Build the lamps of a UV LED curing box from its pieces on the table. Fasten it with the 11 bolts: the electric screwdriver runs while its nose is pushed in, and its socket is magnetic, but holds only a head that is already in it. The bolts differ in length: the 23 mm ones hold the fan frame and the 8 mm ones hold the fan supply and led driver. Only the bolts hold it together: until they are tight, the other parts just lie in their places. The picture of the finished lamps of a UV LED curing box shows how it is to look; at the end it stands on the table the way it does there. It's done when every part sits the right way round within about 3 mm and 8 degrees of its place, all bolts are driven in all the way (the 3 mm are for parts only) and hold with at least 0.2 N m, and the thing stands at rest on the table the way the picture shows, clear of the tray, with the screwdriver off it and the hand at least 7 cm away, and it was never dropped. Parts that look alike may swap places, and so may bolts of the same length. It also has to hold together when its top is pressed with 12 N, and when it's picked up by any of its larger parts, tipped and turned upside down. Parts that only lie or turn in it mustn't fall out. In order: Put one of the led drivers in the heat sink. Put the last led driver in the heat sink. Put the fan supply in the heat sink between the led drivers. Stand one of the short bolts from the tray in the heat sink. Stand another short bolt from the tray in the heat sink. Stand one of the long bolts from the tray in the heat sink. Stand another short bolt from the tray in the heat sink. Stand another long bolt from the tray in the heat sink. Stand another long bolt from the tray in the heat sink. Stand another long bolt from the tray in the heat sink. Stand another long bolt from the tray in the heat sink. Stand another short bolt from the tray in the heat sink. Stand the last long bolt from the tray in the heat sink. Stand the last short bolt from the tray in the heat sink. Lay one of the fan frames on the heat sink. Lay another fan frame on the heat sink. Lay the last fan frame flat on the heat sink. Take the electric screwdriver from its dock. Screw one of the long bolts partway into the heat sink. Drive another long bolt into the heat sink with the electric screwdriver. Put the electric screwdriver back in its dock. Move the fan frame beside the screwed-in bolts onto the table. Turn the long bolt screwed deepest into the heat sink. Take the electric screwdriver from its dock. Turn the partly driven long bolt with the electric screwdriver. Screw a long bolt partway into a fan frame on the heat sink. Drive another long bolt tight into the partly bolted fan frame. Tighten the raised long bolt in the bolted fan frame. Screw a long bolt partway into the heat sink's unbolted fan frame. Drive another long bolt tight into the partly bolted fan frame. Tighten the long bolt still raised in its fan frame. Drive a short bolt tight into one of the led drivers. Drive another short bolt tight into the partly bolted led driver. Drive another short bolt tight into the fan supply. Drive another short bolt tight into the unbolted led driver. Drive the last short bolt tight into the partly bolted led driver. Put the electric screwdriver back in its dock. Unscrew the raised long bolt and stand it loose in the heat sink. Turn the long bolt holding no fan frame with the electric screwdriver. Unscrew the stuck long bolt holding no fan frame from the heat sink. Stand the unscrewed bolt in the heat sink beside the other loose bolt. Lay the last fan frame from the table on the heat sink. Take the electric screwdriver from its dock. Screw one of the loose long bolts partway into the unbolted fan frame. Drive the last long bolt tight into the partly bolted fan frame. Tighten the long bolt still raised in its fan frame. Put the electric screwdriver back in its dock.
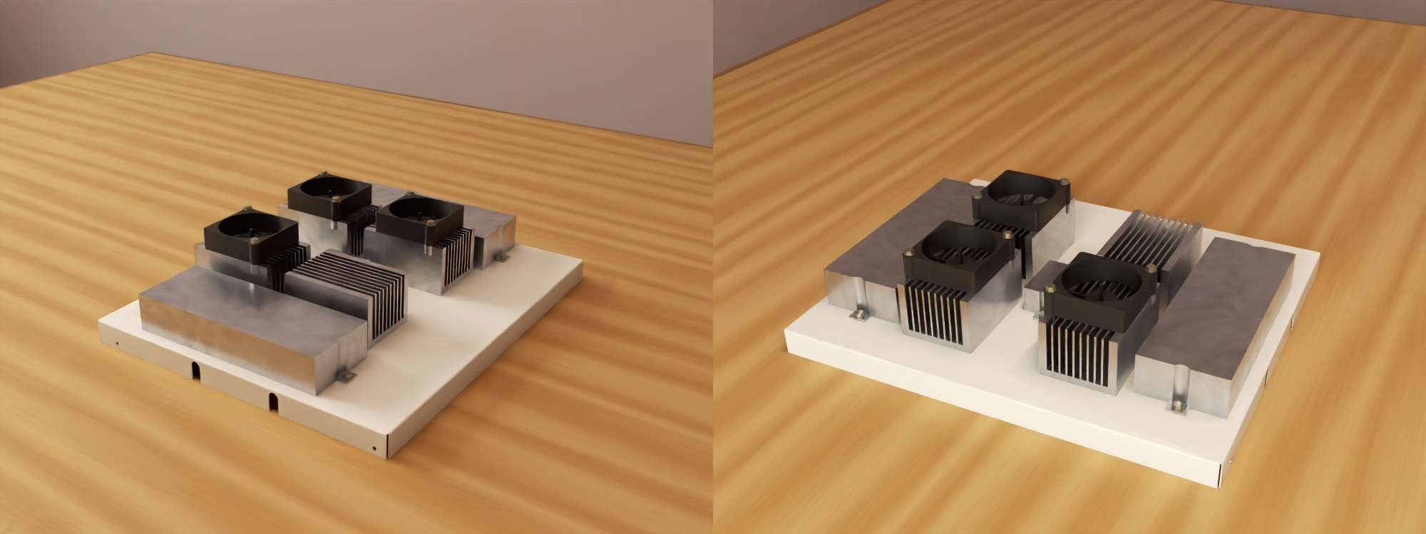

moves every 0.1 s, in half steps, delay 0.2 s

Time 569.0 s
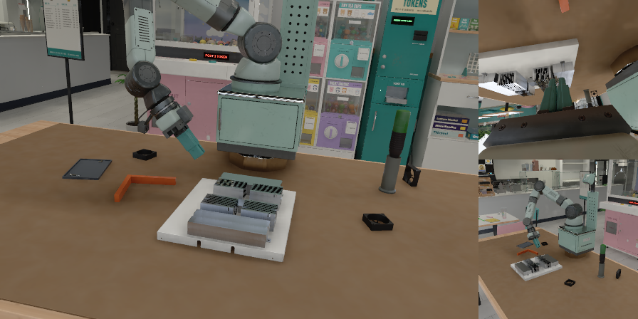C519 R484579482564576491515499599006e438465530

R585502454500506500500
R564512463500504500500
R540524477500504500500
R519526489
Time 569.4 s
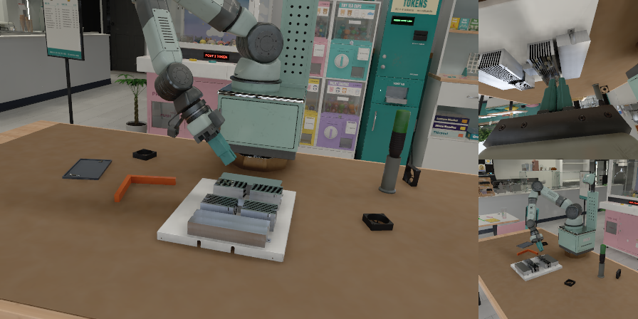C519 R503579472563577488519499598006e442467518

R507520495
R501512497
R500508500
R498506501
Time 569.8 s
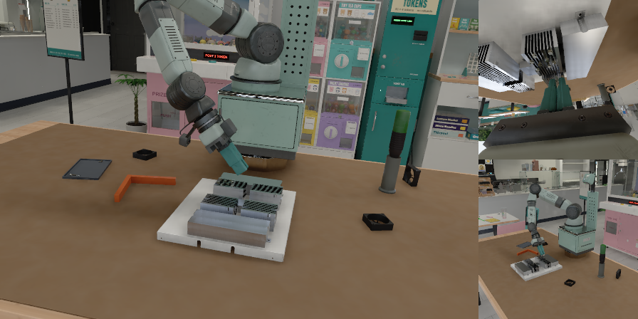C519 R507583470563577487521499598006e441471514

R500506500
R500506500
hold
hold
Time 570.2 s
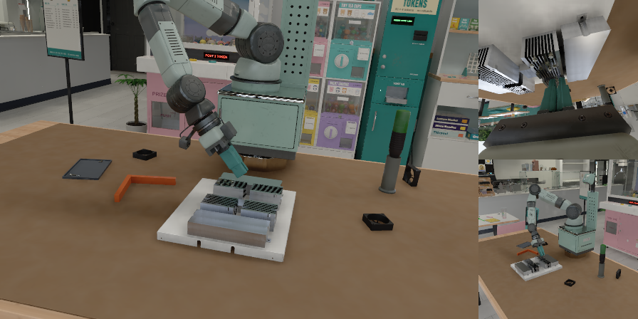C519 R507585470563577487521499598006e441472514

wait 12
R500502500
R500504500500508500500
R501506502500516500500
R499504503498514501500
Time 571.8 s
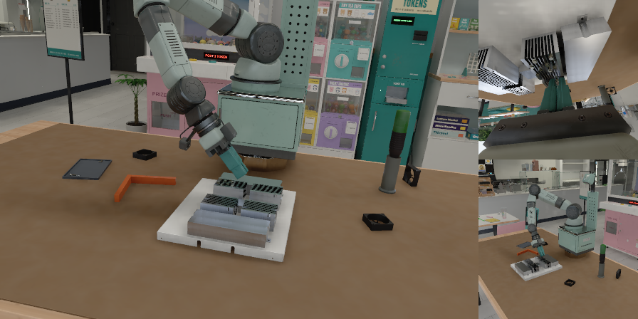C519 R507585470563577486523499597006e440473514

R500502500
R499504498
R500508500
R500510500
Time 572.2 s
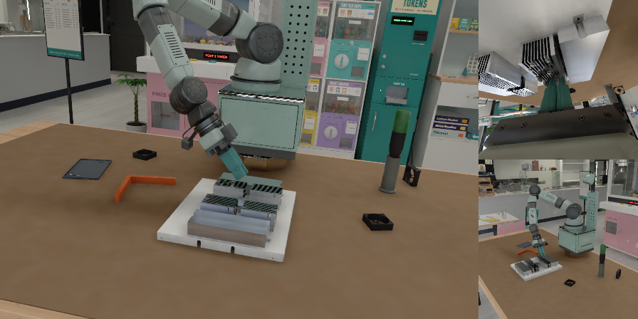C519 R507586470561577482529500596006e439474516

R500510500
R500510500
R498508501
R500500500
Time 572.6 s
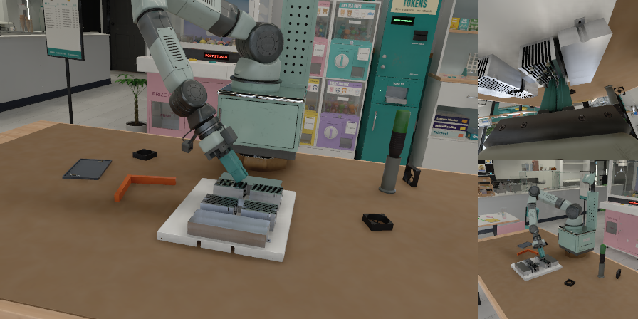C519 R507588470561577482529500596006e438476515

hold
hold
hold
hold
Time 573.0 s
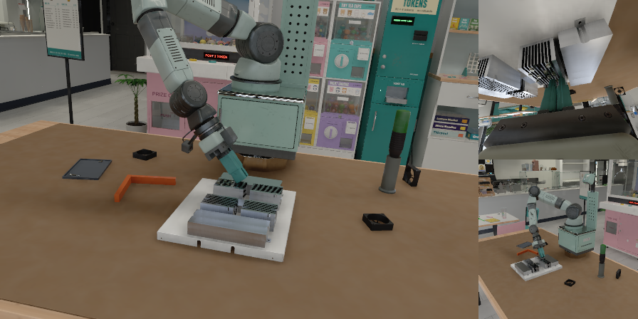C519 R507588470561577482529500596006e438476515

hold
hold
R500500500500500500515
R500500500500500500505
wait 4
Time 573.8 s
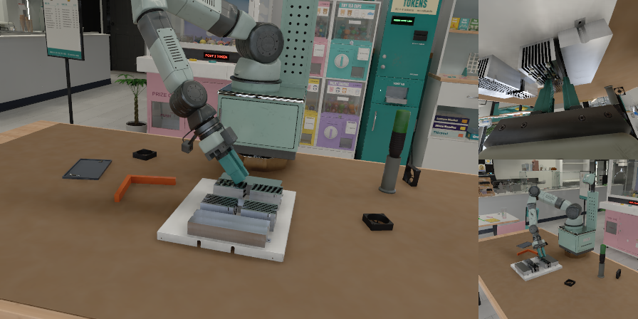C519 R507588470561577482529500596011e439476515

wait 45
R497494499
R496478498500504500500
R482468491501516502500
R450468476505540504500
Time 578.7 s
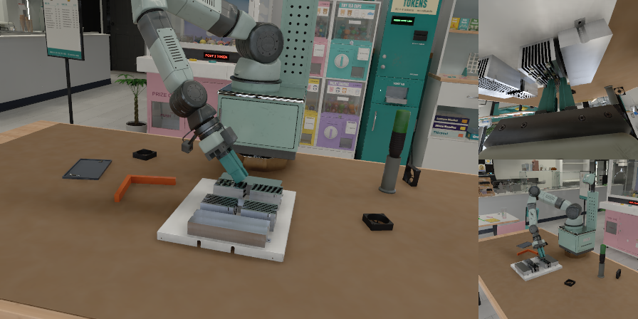C519 R507587470561577482529500596011e439474516

R419478466507560507500
R396486462508574509500
R389496469510576508500
R382502479512580507500
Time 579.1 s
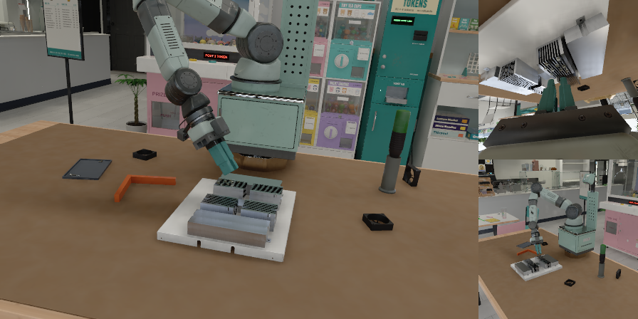C519 R495581465550580467557498582011e438467525

R380506487513578505500
R377506497512578504500
R379506503513574501500
R380508509513574498500e503488512
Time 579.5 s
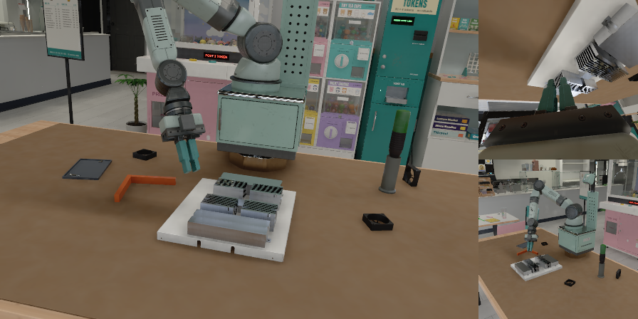C519 R470582461523585453592496539011e438464531

R385508513512572497500
R387512522511572498500
R384512528511572498500
R387514536510568493500
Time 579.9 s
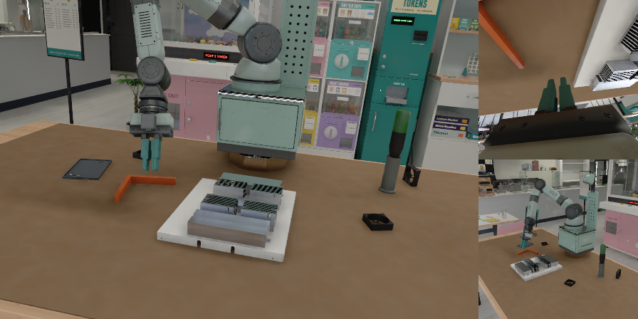C519 R446583463500589455599493486011e439461532

R388514542509568492500
R395514548509566492500
R396514554506566491500
R399518557506566491500
